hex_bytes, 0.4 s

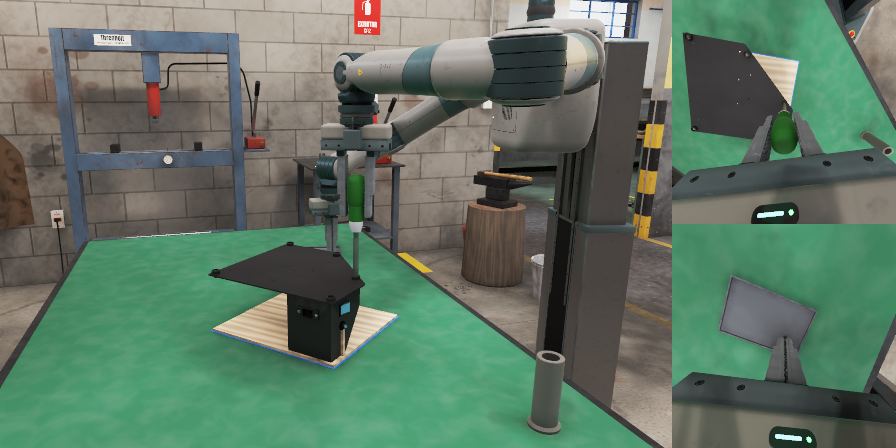R -15 471 1588, 1 100 0, 97 -1 26, 2. L 39 219 1014, 0 100 0, 97 0 -24, 36. Base. Camera 486, 0 24 97, 100 0 0

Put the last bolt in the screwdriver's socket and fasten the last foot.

800800800800800800FFF7F78017DE7F88017F7CB6800800800
